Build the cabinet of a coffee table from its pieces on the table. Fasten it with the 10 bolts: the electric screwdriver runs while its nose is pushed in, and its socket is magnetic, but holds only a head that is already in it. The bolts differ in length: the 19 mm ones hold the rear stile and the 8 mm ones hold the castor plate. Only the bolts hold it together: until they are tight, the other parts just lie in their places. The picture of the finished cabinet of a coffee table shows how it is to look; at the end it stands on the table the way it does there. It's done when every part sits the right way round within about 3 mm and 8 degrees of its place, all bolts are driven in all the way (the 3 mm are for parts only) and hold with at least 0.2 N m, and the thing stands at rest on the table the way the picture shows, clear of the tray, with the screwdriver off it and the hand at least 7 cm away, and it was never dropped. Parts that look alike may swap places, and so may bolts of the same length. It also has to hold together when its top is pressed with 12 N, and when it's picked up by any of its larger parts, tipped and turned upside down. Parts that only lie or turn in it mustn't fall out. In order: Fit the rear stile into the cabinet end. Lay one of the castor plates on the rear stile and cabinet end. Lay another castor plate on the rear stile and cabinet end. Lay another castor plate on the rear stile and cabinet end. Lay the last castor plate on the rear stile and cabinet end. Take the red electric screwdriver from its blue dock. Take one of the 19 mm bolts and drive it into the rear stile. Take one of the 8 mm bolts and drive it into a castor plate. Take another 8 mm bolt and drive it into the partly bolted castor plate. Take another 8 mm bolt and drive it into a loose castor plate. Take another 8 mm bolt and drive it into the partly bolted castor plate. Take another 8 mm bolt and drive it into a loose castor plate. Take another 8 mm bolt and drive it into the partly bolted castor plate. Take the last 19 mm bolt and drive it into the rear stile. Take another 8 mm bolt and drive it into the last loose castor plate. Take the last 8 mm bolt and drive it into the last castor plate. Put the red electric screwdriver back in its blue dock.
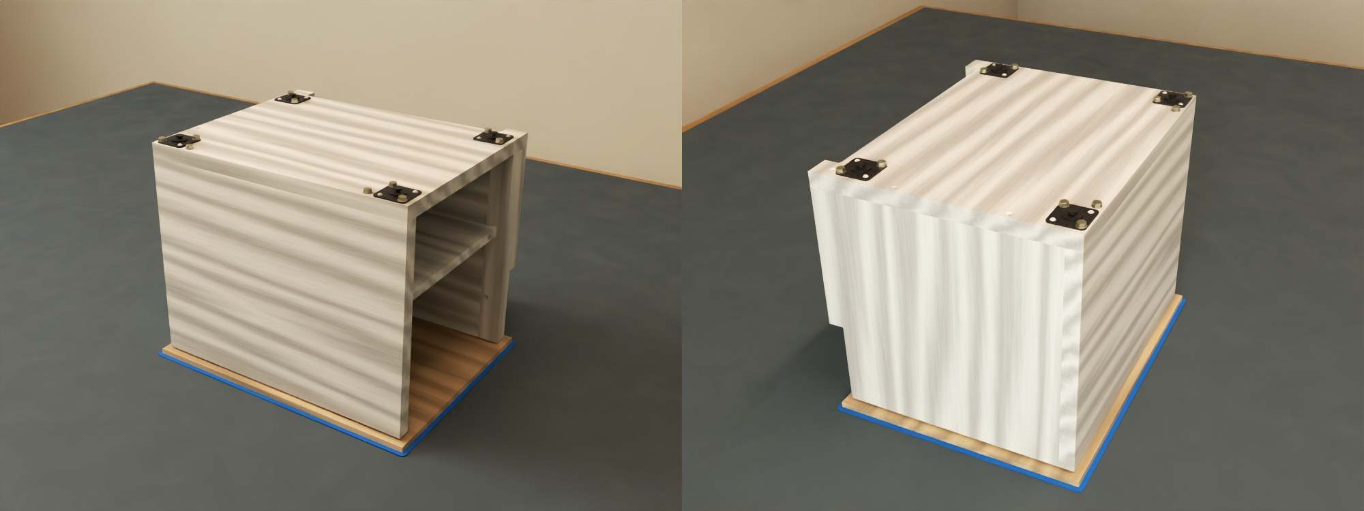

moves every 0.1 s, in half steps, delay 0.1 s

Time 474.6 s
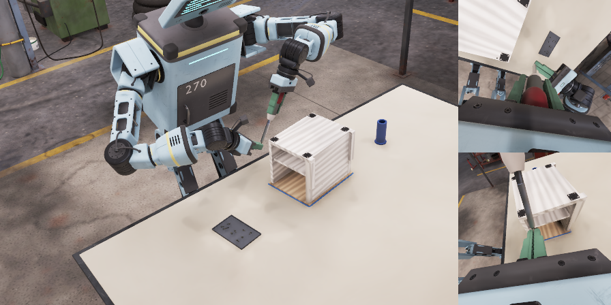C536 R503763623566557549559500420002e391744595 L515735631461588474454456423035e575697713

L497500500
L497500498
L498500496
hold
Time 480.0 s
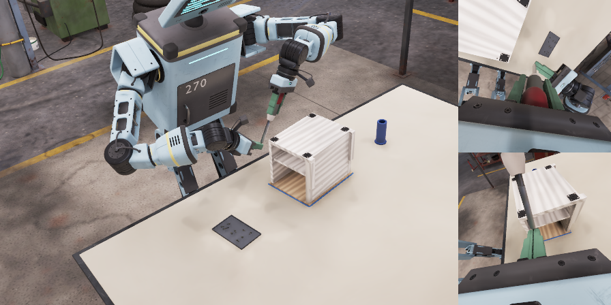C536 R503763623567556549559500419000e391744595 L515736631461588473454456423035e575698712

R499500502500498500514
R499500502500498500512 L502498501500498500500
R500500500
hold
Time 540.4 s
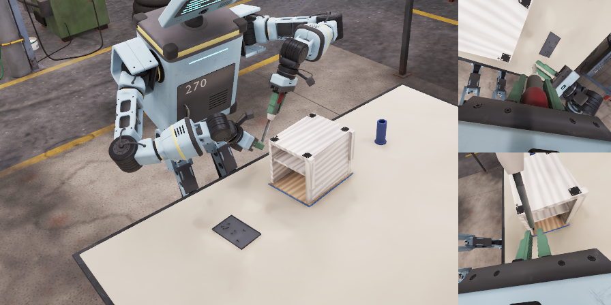C536 R503763623558569543560500420012e396740593 L516735631462589474453457422035e575697712

R476486478488492499500 L509478514505502489500
R473498466480482498500 L511480523514504478500
R478524459466468495500 L510490530523506465500
R483546455456456496500 L511498533529508457500
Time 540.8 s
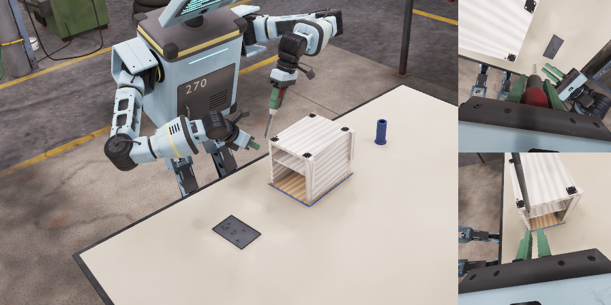C536 R499761618556572541565492425012e393737592 L518731635469593479449465421035e574692712

R486556458454450496500 L509506529527510460500
R486558458455448497503 L506514522521508468500
R486558458457446498500 L505524514513504482500
R487558456457444501496 L503526507e496500492
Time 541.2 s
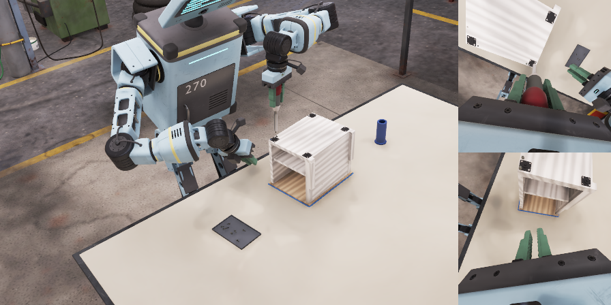C536 R495774607544584533588468465015e395737591 L520734641498600500438499422035e567684703

R487556456460444503500e521490495 L500524503501500498500
R487556456462442505500 L500516500
R486554455465440504500
R486562458468438507500 L499504502
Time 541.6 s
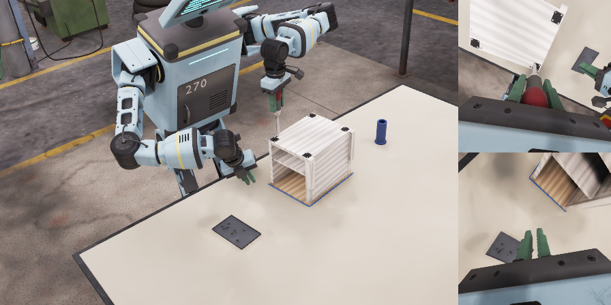C536 R493784598532592523593465510011e399735591 L520738642500600501438501422035e567684702

R488554455470438508500
R488552452470438510500
R488554452473438513500
R486554455478438514500
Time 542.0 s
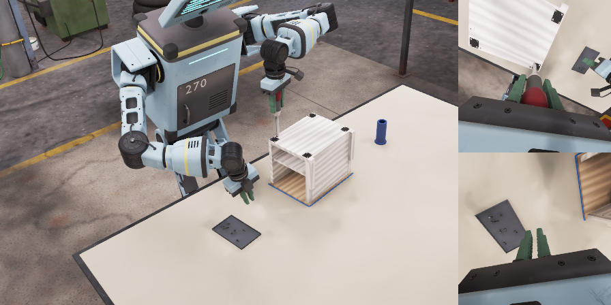C536 R490797588517598513578479559011e405736591 L520739642500600502438501422035e567685702

R486552458481440513500
R489546465483448513500 L500498500
R492544477490464510500
R497542488495480506500
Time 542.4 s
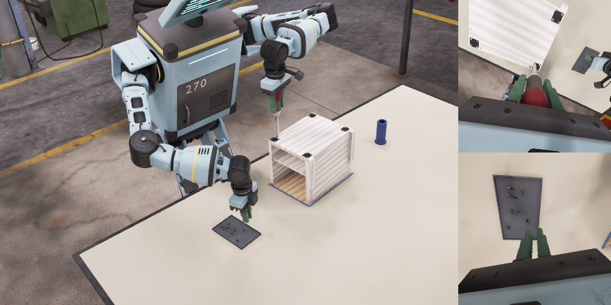C536 R488810579502600502542497590011e413737593 L520738642500600502438501422035e567685702

R498534496496492502500
R500524500
R499512502500500500500
hold
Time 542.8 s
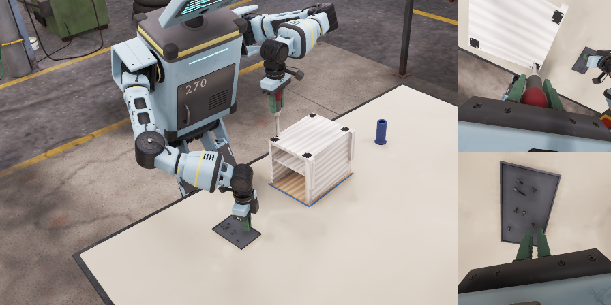C536 R487817578500600500537500593011e415739594 L520738642500600502438501422035e567685702

hold
hold
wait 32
R500504500 L500502500
R499508502500498500500 L501506498
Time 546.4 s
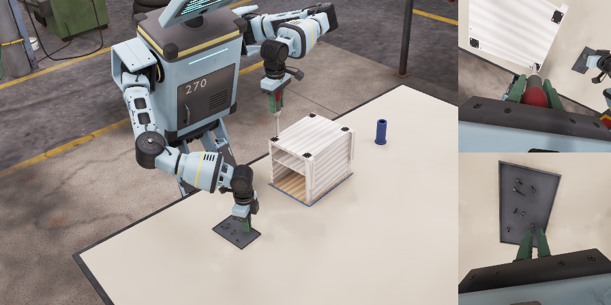C536 R487817578501600500537500593011e415739594 L520739642500600502438501422035e567685702

R497510500 L501508498
R497508500 L498506499
R497508500 L497504500
R500506500 L500504500
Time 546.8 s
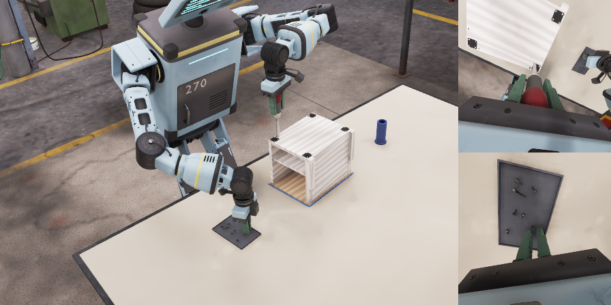C536 R487819578501600500536499593011e415740595 L520740641500600502438501422035e567686702

R500506500 L502504501
R500506500 L502504501
hold
hold
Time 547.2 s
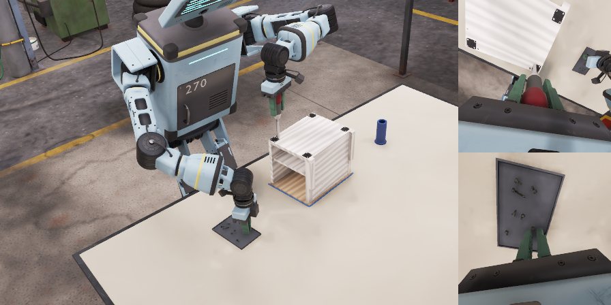C536 R487820578500600500536499593011e415741595 L520742642500600502438501422035e567686702

hold
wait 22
R500502500500500500497 L500500500
L500502500
R500502500500500500493 L500504500
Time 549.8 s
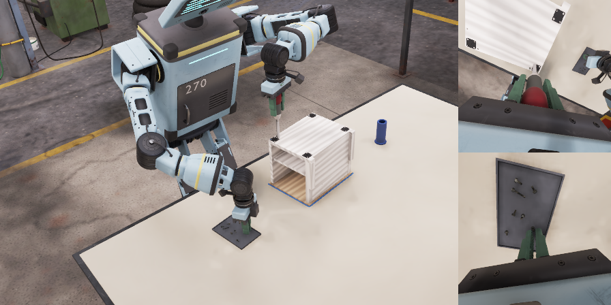C536 R487820578500600500536499593005e415741595 L520742642500600502438501422035e567686702

L500504500
L500504500
L498506499
L498508499
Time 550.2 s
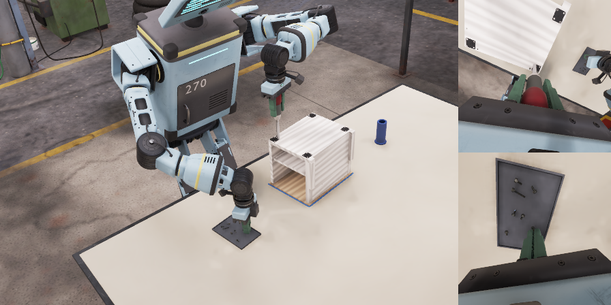C536 R487820578500600500536499593002e415741595 L520742642500600502438501422035e567687702

L498510499
R500498500 L500510500
R498488499
R502472501501504498500
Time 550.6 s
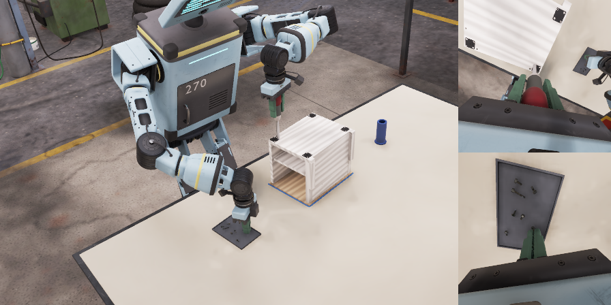C536 R487820578500600500536499593002e415741595 L520743642500600502438501422035e567687702

R506456509504516495500
R511450523509530491500 L500508500
R514452532514548488500
R515456541518558486500
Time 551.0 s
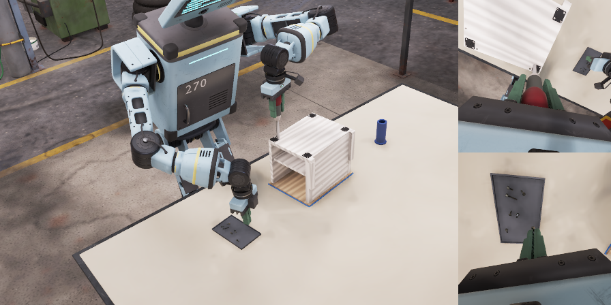C536 R488810581506600504551493585002e412738593 L520743642500600502438501422035e567687702

R516458546522562486500
R518454547525562486500
R519452546525562489500 L500508497
R517450545529562491500
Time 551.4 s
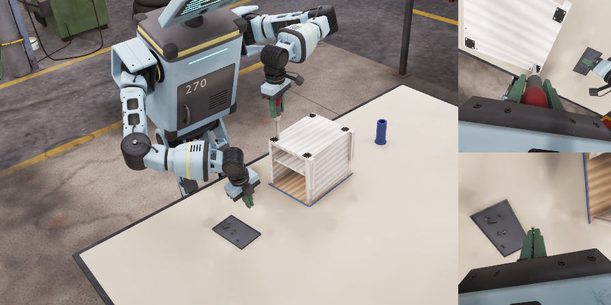C536 R492799593522596516586473544002e404738592 L520743642500600502438502422035e567687702

R517450545533560492500
R517452545534558495500
R518452547535556496500
R519450546537556497500 L501506498
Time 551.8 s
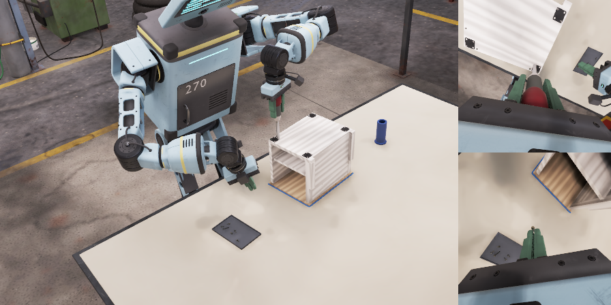C536 R495789602534591525593464501002e400739592 L520743642500600502438502422035e567687702

R516452543540556499500
R516454543542554501500 L501508498
R514452545543552502500
R513452544545550503500 L503508500
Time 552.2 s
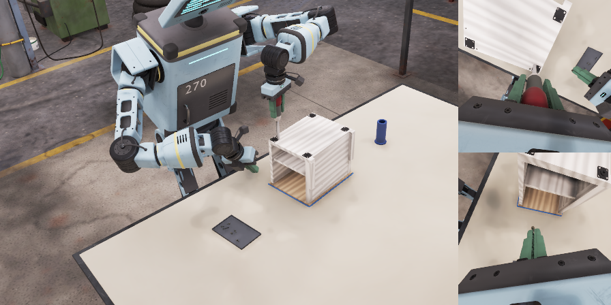C536 R498778612547581534583472453002e396741593 L520743642500600502438502422035e567687702

R512452541545546503500 L502508501
R513456537541538505500
R516458529532528503500
R515464521519516501500
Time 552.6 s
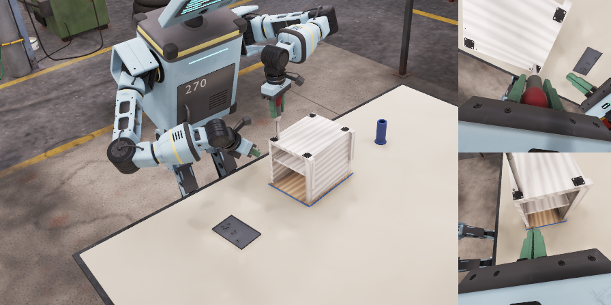C536 R501768621557571542564495423002e394743594 L520743642500600502438501422035e568687702

R512472511507506500500 L500508500
R508482506
R506492502 L499508502
hold
